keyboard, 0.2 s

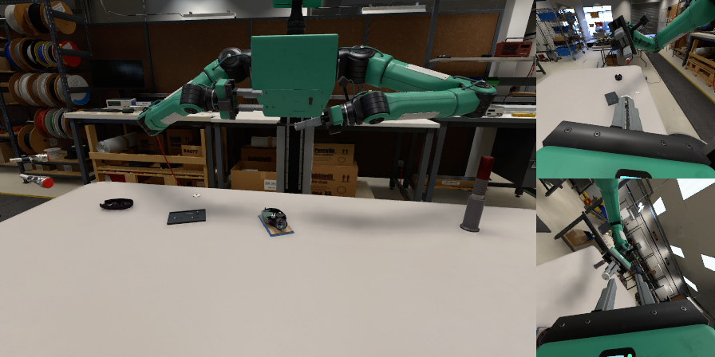R -28 57 875, 99 1 -17, -5 -93 -36, 35. L 97 128 850, -95 27 17, 23 24 94, 4. Base. Camera 1170, 0 33 95, 100 0 0

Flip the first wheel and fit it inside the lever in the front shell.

R> d12 r2 s2 k1 L> a8 r15 w2 i15 q3 j2 x4
